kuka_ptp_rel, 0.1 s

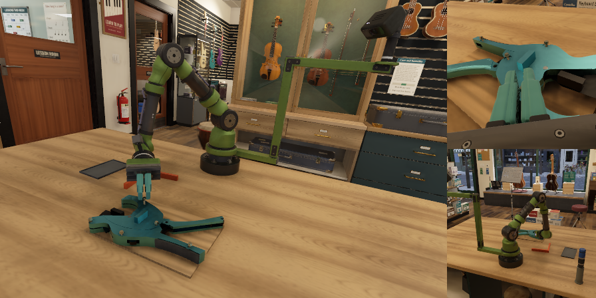R joints 36 43 0 126 76 84 -13, 417 -52 65, 73 62 -28, 65 -76 0, 8. Camera 854 318 388, -89 -32 -31, -37 93 9

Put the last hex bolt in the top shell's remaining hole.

PTP_REL {A1 0.06, A2 0.31, A3 0.02, A4 -0.08, A5 0.01, A6 0.04, A7 -0.26}
GRIP(0.1)
